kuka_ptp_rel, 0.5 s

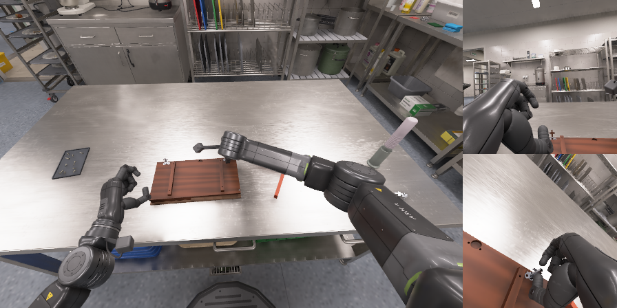R joints 65 15 -78 79 22 -71 69, 596 -23 38, 10 -2 -99, 99 -1 10, 6, tips 18 32 106, 18 62 108, 6 44 73, -10 41 64, -22 40 58. L joints -21 38 -9 132 -51 -25 111, 418 221 153, 78 -41 -48, -62 -36 -70, 19, tips 17 -23 106, 17 -71 108, 7 -43 75, -10 -40 66, -22 -39 60. Torso joints 273. Base. Camera 100 -4 601, 67 -5 -74, -6 -100 0

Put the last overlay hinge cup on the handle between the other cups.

R: PTP_REL {A1 1.27, A2 0.45, A3 1.04, A4 1.82, A5 1.29, A6 -2.13, A7 -0.86}
R: GRIP(17.4)
R: SET_thumb({thumb_x -1.0, thumb_y -7.5, thumb_z 1.1})
R: SET_index({index_x -1.6, index_y 7.2, index_z 0.0})
R: SET_ring({ring_x 0.0, ring_y 0.1, ring_z 1.6})
